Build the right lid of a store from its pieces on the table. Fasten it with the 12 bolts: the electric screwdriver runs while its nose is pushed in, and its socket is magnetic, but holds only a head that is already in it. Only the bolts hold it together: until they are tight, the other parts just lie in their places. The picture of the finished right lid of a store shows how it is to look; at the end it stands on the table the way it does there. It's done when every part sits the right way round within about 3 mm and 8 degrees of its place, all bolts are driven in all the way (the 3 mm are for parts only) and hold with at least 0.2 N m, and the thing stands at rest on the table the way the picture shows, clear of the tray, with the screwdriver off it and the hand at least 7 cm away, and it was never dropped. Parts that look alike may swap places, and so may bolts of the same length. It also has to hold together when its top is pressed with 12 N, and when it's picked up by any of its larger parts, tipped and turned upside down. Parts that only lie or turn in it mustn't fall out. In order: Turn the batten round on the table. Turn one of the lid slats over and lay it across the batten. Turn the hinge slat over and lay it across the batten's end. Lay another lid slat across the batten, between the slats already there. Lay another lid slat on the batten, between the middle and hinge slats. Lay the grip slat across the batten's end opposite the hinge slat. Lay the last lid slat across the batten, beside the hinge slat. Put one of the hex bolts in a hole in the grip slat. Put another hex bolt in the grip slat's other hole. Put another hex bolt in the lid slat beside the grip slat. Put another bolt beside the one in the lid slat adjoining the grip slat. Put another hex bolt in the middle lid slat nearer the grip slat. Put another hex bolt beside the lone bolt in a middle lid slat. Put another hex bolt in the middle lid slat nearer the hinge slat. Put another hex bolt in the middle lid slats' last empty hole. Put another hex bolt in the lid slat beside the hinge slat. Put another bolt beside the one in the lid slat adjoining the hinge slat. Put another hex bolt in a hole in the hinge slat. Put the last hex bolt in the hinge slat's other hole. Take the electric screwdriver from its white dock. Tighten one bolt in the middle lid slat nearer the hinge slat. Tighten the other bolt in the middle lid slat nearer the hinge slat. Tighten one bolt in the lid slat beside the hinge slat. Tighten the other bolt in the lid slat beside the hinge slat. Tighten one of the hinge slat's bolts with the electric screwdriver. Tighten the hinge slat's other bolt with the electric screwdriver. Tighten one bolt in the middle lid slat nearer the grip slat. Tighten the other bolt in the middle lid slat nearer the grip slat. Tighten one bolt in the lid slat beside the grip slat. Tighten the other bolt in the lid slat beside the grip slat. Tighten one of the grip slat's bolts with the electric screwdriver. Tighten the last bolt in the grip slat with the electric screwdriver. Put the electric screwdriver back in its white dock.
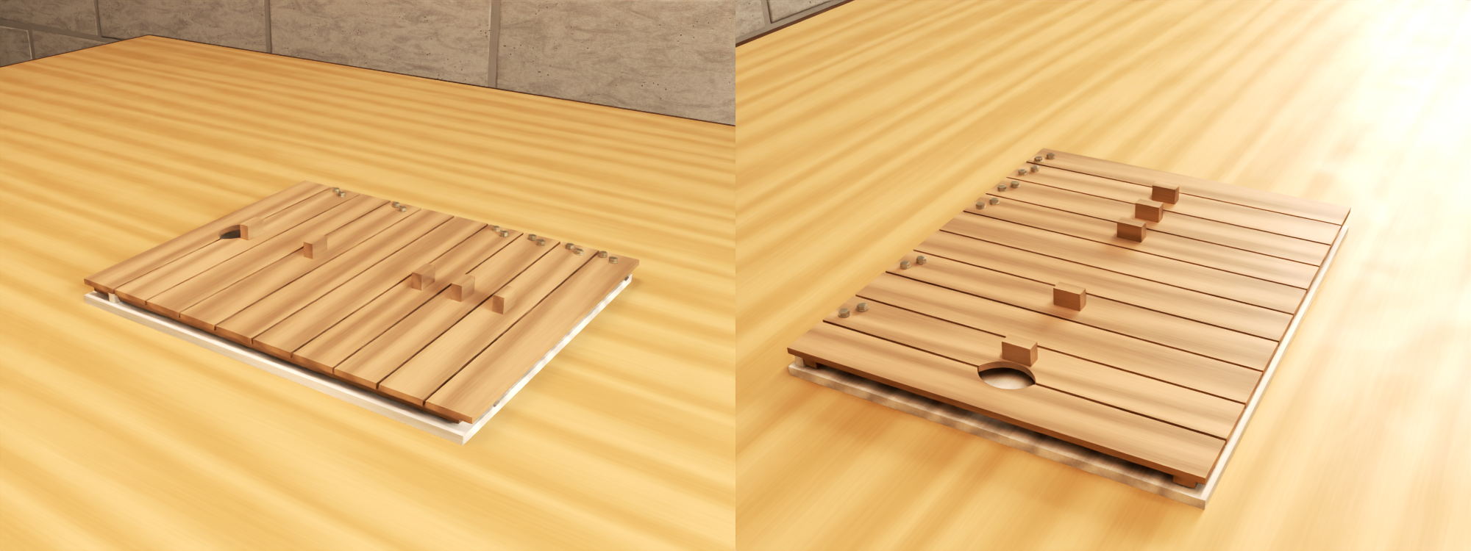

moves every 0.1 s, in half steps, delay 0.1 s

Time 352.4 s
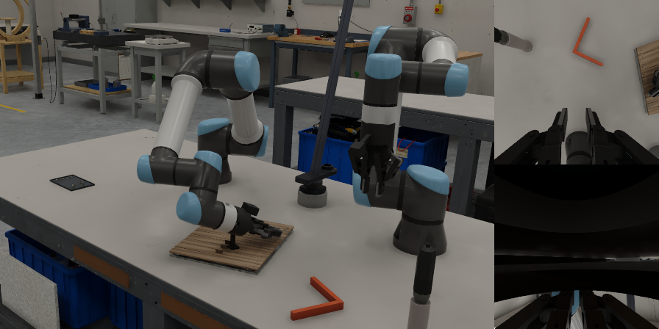C517 R528662628581540543454499589006 L578608569500600498425501566028

hold
R499500502
R499500502
hold
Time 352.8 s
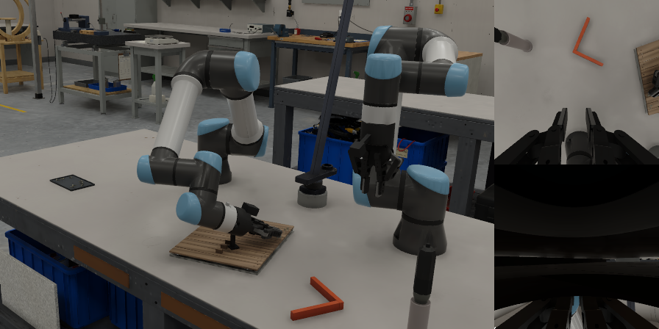C517 R528662628581540543454499589006 L578608569500600498425501566028

R500502500
hold
R499502498
hold
R498500499
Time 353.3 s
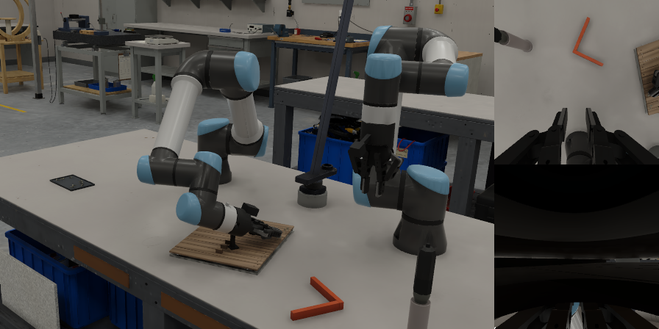C517 R527663628581540543454499589006 L578608569500600498425501566028

hold
R500500500
hold
hold
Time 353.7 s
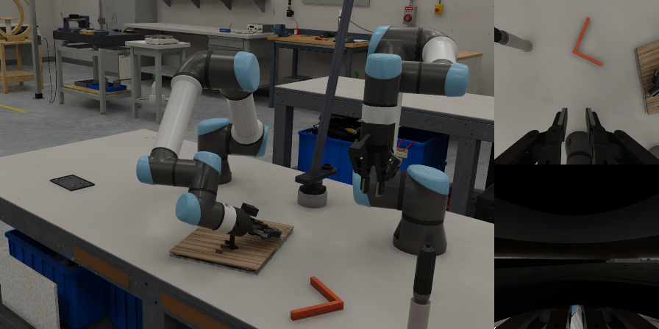C517 R527663628581540543454499589006 L578608569500600498425501566028

hold
hold
hold
hold
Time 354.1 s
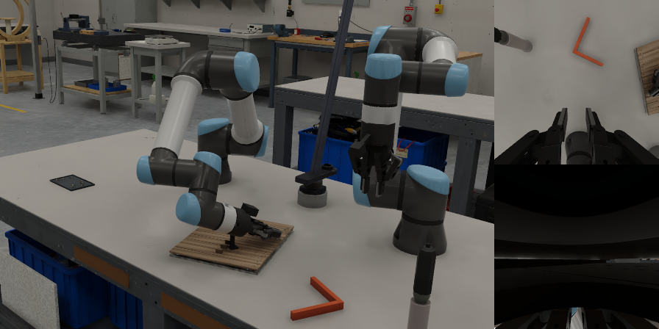C517 R527663628581540543454499589006 L578608569500600498425501566028

hold
hold
R500502500
hold
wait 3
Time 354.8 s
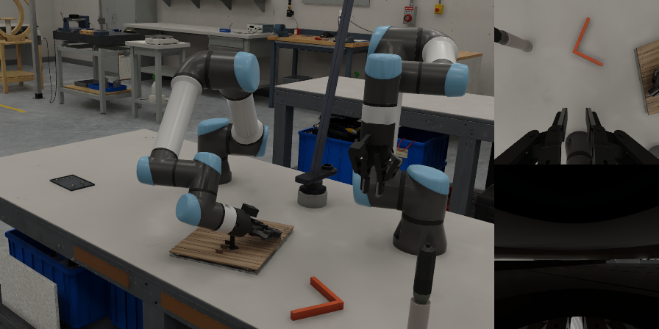C517 R527663628581540543454499589006 L578608569500600498425501566028

hold
R500502500
hold
hold
hold
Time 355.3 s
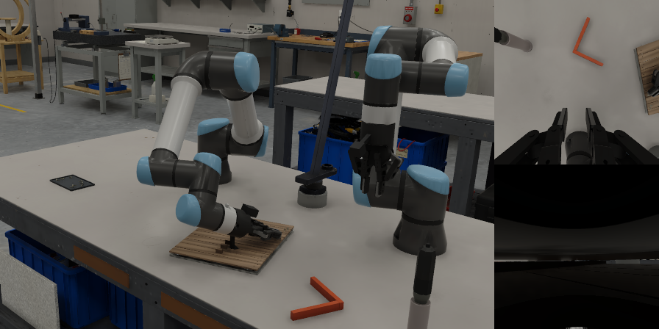C517 R527663628581540543454499589006 L578608569500600498425501566028

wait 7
R500500500500500500514
R500500500500500500508
hold
hold
R500498500
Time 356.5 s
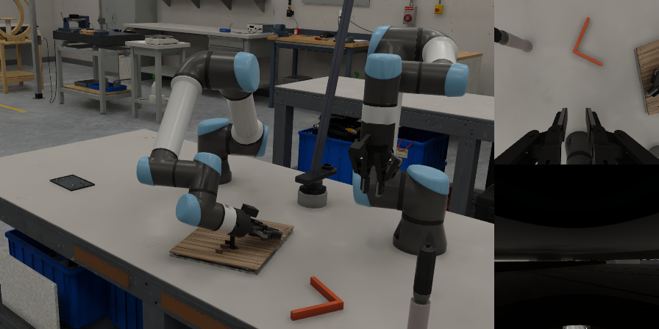C517 R527663628581540543454499589014 L578608569500600498425501566028

R499492502
R499482502
R498468501
R490458506498500501496
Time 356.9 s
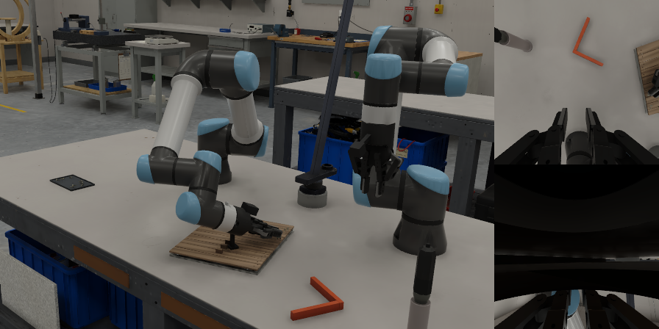C517 R527661628581540543454499589014 L578608569500600498425501566028

R476456514493502502500
R458464526491502504500
R440478540488504505500
R425488551484506506500
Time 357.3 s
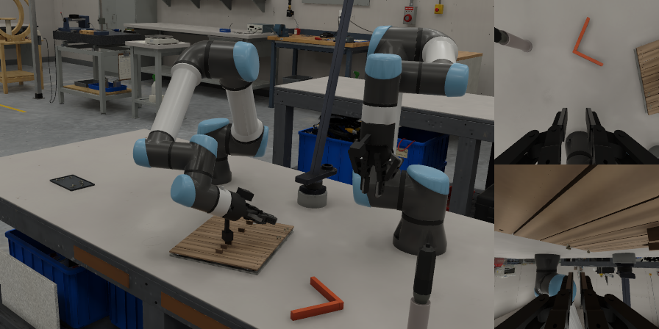C517 R522653631581543540455502589010 L578608569500600498425501566028

R420492554482506506500
R416494555483506508500
R418496553483506508500
R416496555483506508500
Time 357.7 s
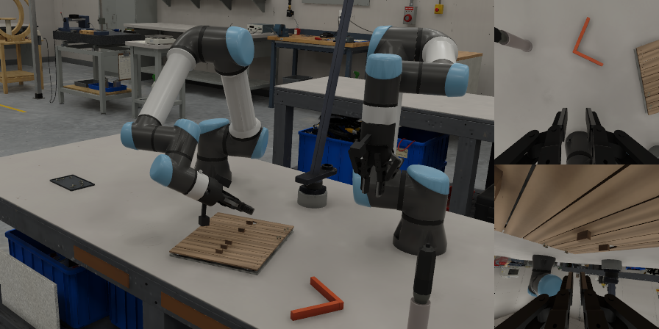C517 R505651643581551530459511591010 L578608569500600498425501566028

R418496555485504511500
R418494555484504512500
R418494555486506513500
R416496555486506513500
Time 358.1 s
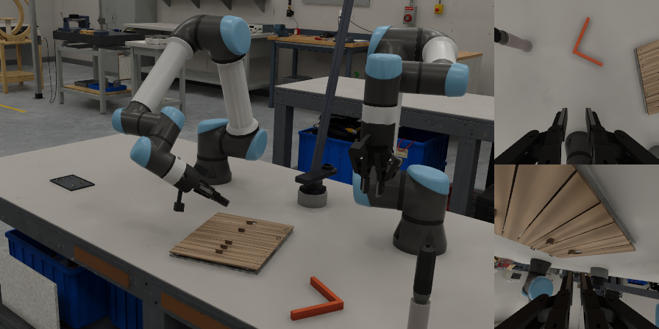C517 R485650656578560518463521591010 L578608569500600498425501566028

R418498555486504513500
R418498555488504513500
R416498555490504514500
R416500553490504516500
